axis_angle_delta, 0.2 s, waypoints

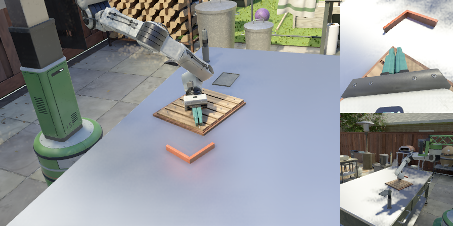R 820 -101 797, 44 -77 -46, -87 -50 0, 6. Base. Camera 1344 -1214 1559, -44 75 -50, 89 45 -10

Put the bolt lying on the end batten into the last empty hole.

position: 0.0 0.0 0.1; rotation: 0.82 0.52 0.23 0.2; gripper: 0.4
base: 0.0 0.0 0.0
